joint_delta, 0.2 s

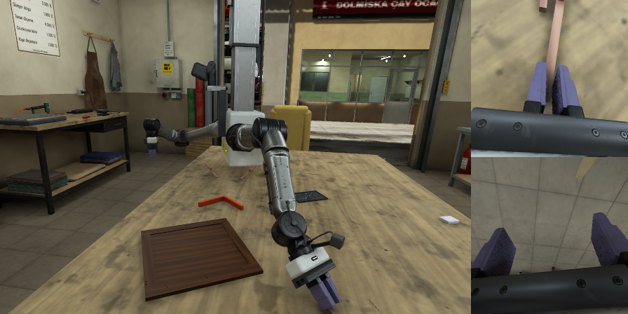R joints 64 38 -53 110 77 -115 62, 491 -198 841, 0 0 -100, 0 100 0, 94. L joints 6 109 -90 61 87 -23 -74, -8 981 787, -33 70 -64, 91 42 0, 12. Torso joints 142. Base. Camera 292 1432 1235, -18 -95 -25, -98 18 2

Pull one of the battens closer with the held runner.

L502498499501521475504497 B500500500
